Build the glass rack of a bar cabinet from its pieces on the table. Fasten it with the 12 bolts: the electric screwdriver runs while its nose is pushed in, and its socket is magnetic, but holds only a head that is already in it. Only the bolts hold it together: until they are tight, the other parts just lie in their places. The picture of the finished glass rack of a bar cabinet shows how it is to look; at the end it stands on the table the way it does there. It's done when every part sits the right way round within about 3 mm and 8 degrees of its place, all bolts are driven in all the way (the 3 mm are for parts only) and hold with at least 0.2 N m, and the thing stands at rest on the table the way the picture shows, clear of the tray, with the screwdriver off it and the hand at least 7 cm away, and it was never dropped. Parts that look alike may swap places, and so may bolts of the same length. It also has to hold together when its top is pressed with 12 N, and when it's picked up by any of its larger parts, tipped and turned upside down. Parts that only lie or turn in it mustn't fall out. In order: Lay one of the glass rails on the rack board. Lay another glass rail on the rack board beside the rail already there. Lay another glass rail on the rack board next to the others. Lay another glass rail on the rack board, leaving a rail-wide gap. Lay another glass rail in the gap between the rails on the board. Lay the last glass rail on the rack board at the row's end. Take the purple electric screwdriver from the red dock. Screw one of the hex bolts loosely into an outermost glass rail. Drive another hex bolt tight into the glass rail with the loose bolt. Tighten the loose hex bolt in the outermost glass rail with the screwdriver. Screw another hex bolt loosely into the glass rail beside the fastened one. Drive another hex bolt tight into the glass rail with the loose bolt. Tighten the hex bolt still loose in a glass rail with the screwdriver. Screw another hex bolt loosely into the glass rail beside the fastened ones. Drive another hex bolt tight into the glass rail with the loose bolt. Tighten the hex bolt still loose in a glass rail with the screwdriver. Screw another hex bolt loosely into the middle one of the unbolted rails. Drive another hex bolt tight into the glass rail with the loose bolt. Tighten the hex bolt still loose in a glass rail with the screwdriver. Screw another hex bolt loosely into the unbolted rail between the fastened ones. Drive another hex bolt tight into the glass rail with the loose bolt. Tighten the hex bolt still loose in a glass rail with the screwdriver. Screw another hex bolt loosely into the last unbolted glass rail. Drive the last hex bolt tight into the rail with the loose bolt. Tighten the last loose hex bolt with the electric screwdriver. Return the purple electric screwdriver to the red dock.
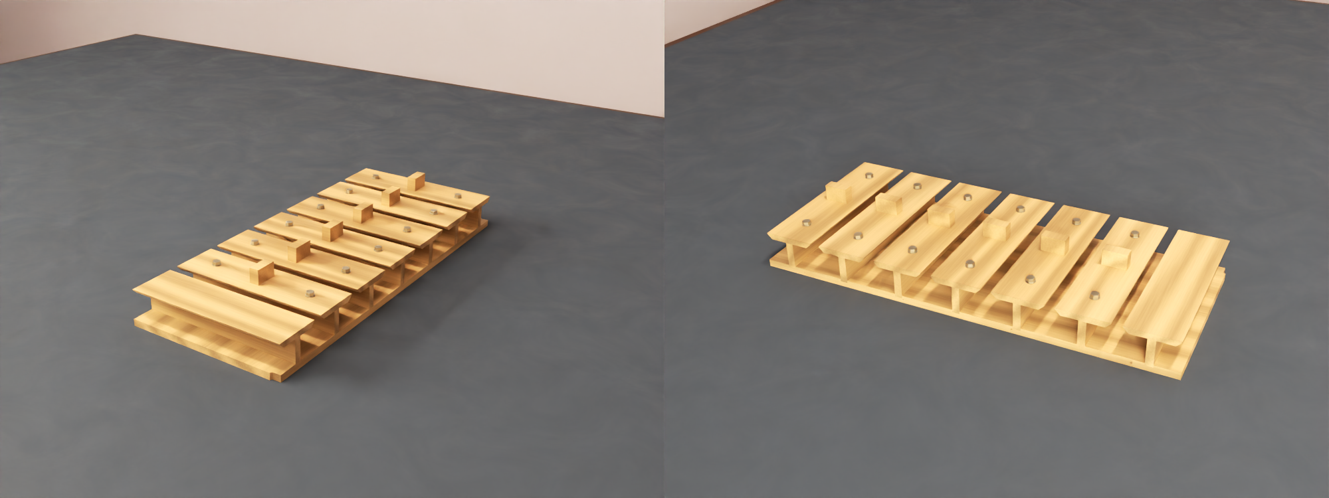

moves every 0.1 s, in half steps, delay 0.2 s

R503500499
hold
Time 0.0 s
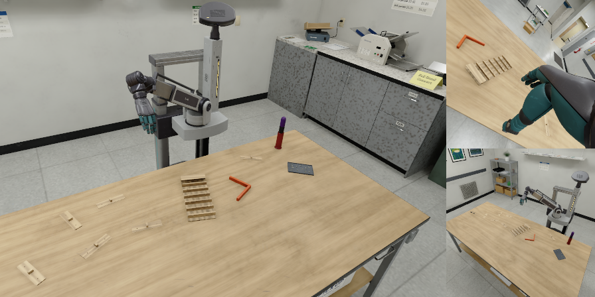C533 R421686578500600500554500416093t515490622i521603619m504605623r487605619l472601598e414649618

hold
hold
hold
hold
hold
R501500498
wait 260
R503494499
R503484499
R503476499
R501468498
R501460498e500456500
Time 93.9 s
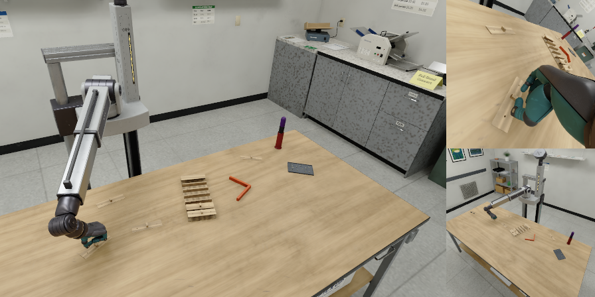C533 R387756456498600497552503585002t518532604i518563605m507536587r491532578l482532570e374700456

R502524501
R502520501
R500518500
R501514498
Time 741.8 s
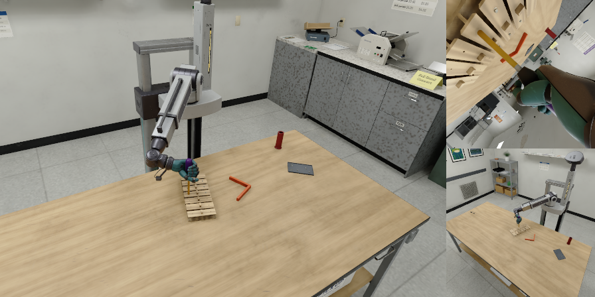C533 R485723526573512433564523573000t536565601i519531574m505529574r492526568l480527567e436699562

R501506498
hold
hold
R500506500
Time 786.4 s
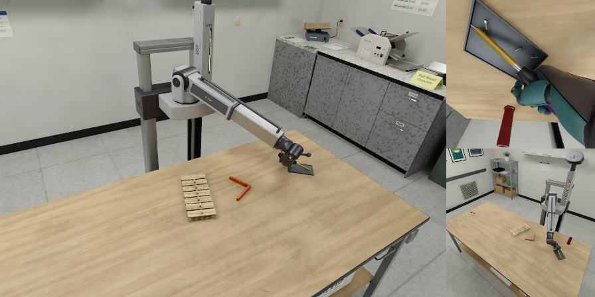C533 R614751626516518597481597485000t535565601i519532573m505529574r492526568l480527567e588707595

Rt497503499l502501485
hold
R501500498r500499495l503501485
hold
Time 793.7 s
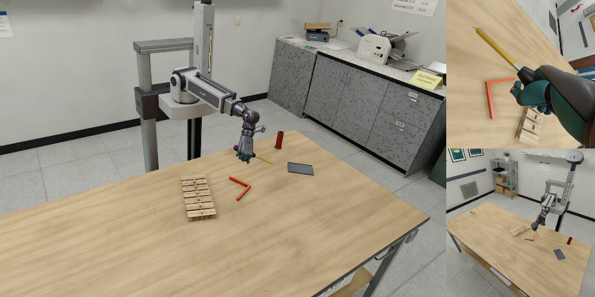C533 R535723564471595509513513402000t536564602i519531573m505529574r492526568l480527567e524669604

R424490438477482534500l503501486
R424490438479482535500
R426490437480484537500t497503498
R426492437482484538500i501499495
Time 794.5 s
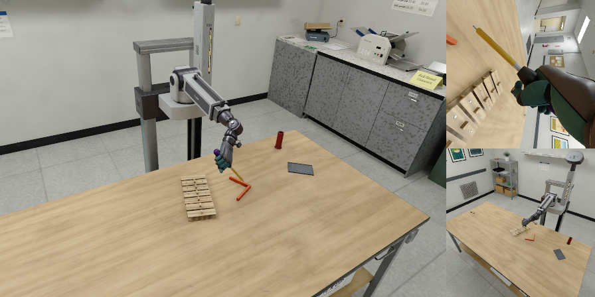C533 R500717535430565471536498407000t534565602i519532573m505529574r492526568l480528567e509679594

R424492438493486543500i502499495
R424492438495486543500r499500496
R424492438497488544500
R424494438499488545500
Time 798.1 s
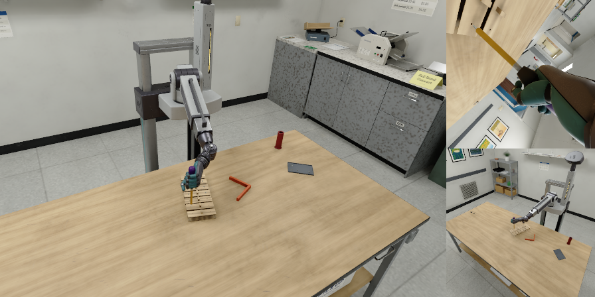C533 R466718508412509453548522415000t535565602i519531574m505529574r492526568l480528567e489696576

hold
Rt499503499
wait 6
Ri502499494r500501496
hold
hold
Rt498503498
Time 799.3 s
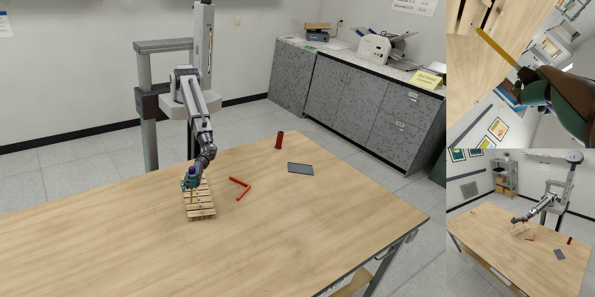C533 R466718508412509453548522415000t536565601i519531573m505529574r492526568l480528567e489696576

hold
hold
Ri501499494
Rr500500496
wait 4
Rt499503498
hold
Ri500499495
hold
Rt498502499
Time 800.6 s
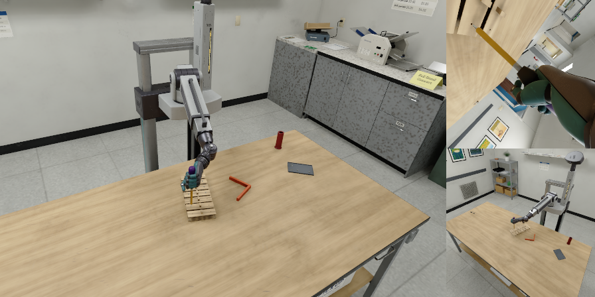C533 R466718508412509453548522415000t536566601i519531573m505529574r492526568l480528567e489696576

R501500498
R499504497
R499504497
R501502498r500499496
Ri501499495
hold
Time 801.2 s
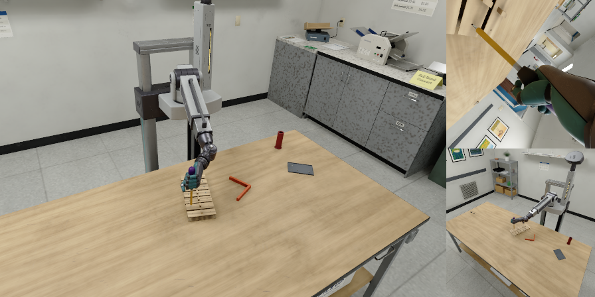C533 R466719507412509453548522415000t536566601i519531573m505529574r492526568l480528567e489696576

Rt498502500
hold
hold
hold
hold
Rr499500496
hold
hold
Rt498503498
Rl502501486
hold
hold
Rr500501496
hold
hold
hold
Ri501499496
hold
Rt499503498
hold
hold
Rr501500496
hold
hold
hold
hold
Rt498502499r500500496
hold
Rr499499496
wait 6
Rr500500497
hold
hold
hold
hold
R498502499
R498504499
R498504499l503501486
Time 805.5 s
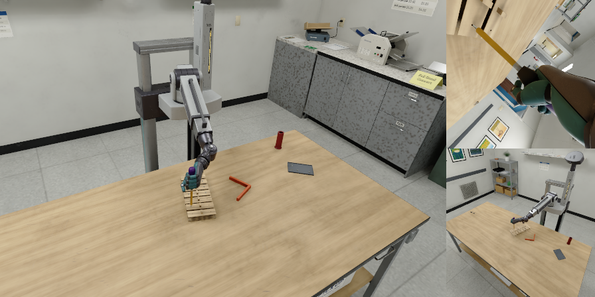C533 R466719507412509453548522415000t536565601i519532573m505529574r492526568l480528567e489696576

hold
Rt498502500
R501500498l502501486
Rr500501496
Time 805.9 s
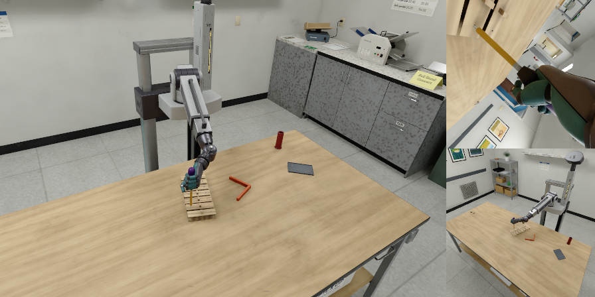C533 R465720507412509453548522415000t536565602i519532574m505529574r492526568l480528567e489697576

hold
hold
Rt498502498i501498496
hold
hold
Rt498503498
Rr500500496
hold
Ri501499495
hold
hold
Rl501501486
hold
Rt499503499
Rr500499496
Rl502501486
hold
hold
Ri501500495
Rl502501486
hold
Rr499500497
hold
Rt498502499
hold
Ri500499496
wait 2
Rr500500497
Ri501498496
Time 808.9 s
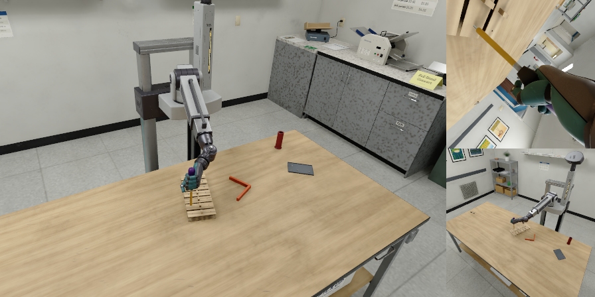C533 R465720507412509453548522415000t536565602i519531574m505529574r491526568l480528567e489697576

hold
Rt498502499
hold
Rr500501496
R501502498i501499495
hold
R501502498
R501504498
R501504498
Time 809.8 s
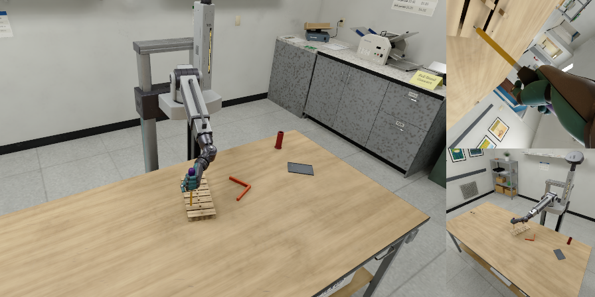C533 R466720507412509453548522415000t536565602i519531574m505529574r492526568l480528567e489697576

R501502498
R501502498
Rr500500496
R500502500
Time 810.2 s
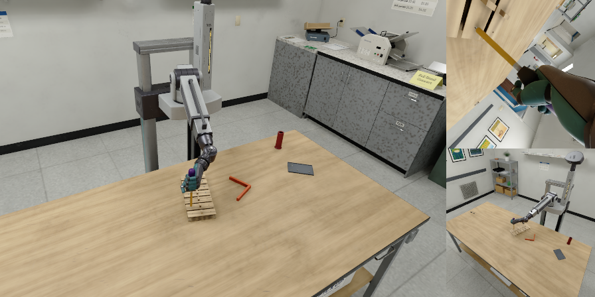C533 R466721507412509453548522415000t536565602i519531574m505529574r492526568l480528567e489698575

Rl503501486
hold
hold
Rl502501486
hold
hold
Rr501499497
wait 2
Rr500500496
Rt498502498
hold
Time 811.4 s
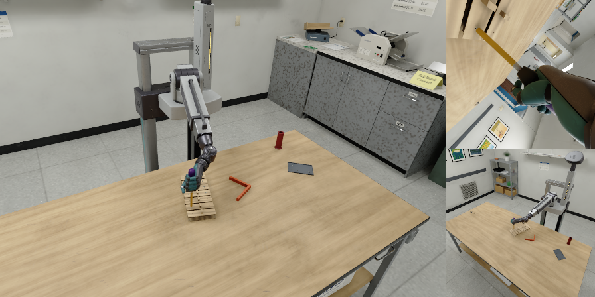C533 R466721507412510453548521415000t536565602i519531574m505529574r492526568l480528567e489698575

hold
hold
Rl502501486
Rr499500496
Rt499502500
hold
hold
Rr500500497
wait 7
Rr500501497
hold
hold
hold
Rr500500496
Rt498503498
hold
hold
hold
Ri502499496
hold
hold
Rt498503499i501499495
R501502498
R501504498t498502500
R501506498
R501506498t497502499l501501486
R501508498r500499496
hold
R501506498t497503499l502501486
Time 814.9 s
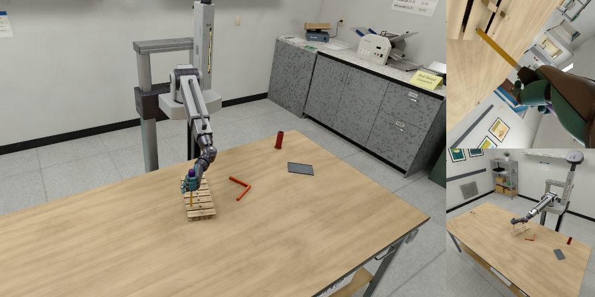C533 R466721507412510453548522415000t536565602i519531574m505529574r492526568l480527567e489699575

hold
Rt497503499i501499495
hold
R501506498t497503498l503501486
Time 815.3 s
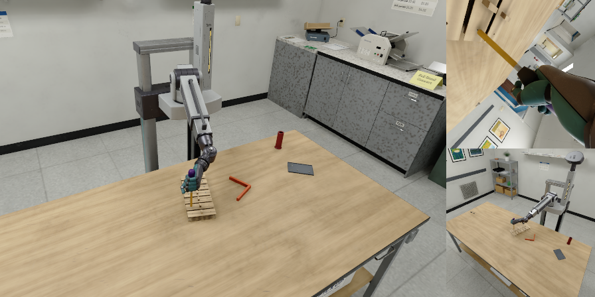C533 R466722507412511453548521415000t535565602i519531574m505529574r491526568l480527567e489699575

Rr501500497
hold
Rt498503498
R501506498
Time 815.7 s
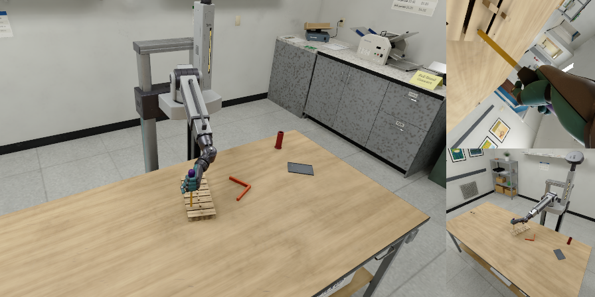C533 R466722507412511453548521415000t535565602i519532574m505529574r492526568l480528567e489699575

hold
hold
hold
hold
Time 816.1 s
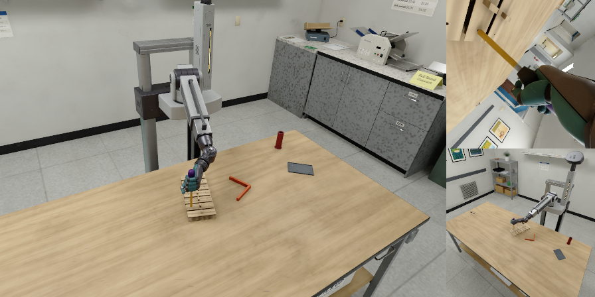C533 R466722507412511453548521415000t535565601i519532574m505529574r492526568l480528567e489699575

Rr500501496
R501506498t499502498
hold
R503506499
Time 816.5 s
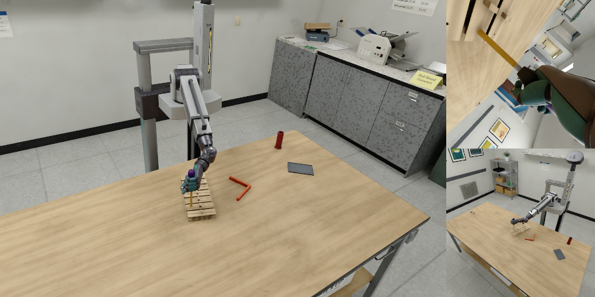C533 R466722507412511453548521415000t535565601i519532574m505529574r492526568l480528567e489699575

Rr499500497
R501502498t498502500
R501500498l502501486
R501500498
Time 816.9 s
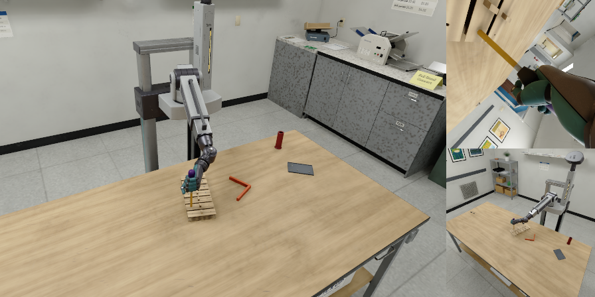C533 R466722507412511453548521415000t535566601i519532574m505529574r491526568l480528567e489699575

R501500498
R501500498t499502499
hold
Rr501500496
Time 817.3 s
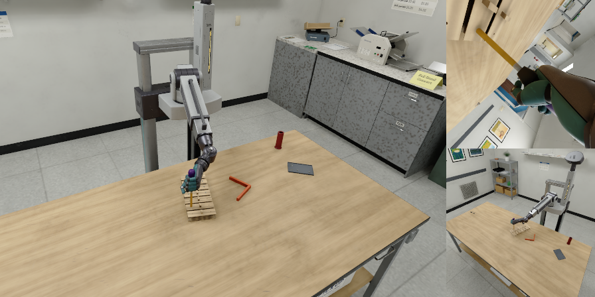C533 R466722507412510453548522415000t536565602i519531574m505529574r492526568l480528567e489699575

hold
Rt498503499
Ri501499494
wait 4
Rl503501486
Rr500499497
hold
hold
Rt498503498r499500496l502501486
hold
hold
hold
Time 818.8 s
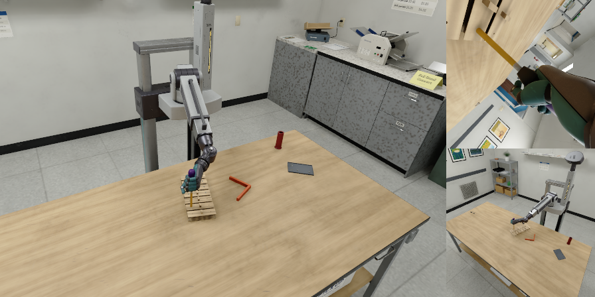C533 R466722507412510453548522415000t536566600i519532573m505529574r492526568l480528567e489699575

hold
hold
hold
Rr500500497
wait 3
Rt499502498
Rr501500497
hold
Ri500498495
Rt498502500
hold
Ri501499495
hold
Rr500500496
hold
hold
Rr499500497
hold
hold
R501502498502500501500
R499504491507500499500
R497506481516502498500
R495508470523502497500t498501500l502501486
R495510465528500494500
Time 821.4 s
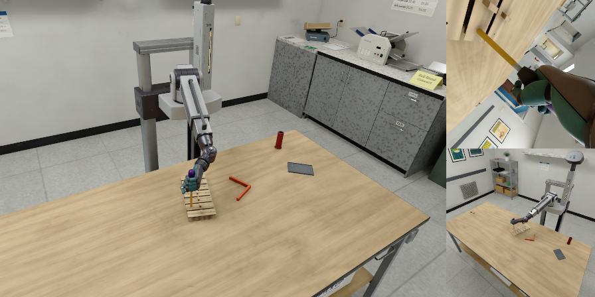C533 R465722506412513454548524416000t536565602i519531574m505529574r491526568l480528567e489697573

R495514465532500496500r500501496
R493516465532502496500
R494516467530504495500
R494516472528504496500
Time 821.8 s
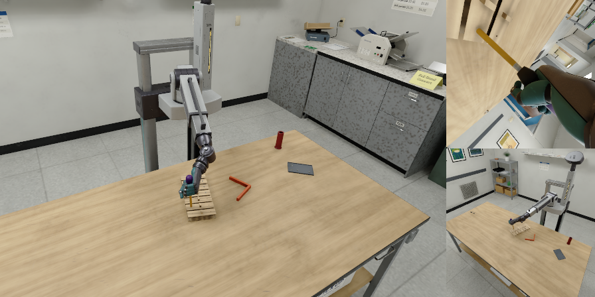C533 R464725499412525459548541422000t536565602i519531573m505529574r491526568l480527567e488691560

R498512480520504498500r501500496
R498508488513502499500
R500502496507500499500i502500495
R499494497
